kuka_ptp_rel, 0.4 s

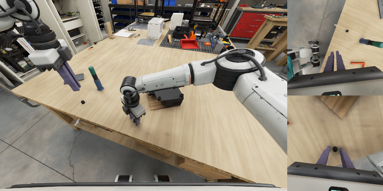R joints 92 1 -110 87 -87 70 134, 409 50 15, 0 0 -100, -76 -65 0, 42. L joints 105 55 -88 99 -79 103 146, 453 289 232, -1 0 -100, 98 18 -1, 10. Torso joints 306. Base. Head 0 48. Camera 149 0 513, 67 0 -74, 0 -100 0

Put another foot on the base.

R: PTP_REL {A1 -0.07, A2 0.04, A3 -0.01, A4 0.02, A5 -0.11, A6 -0.14, A7 -0.03}
R: GRIP(2.2)
L: GRIP(9.8)
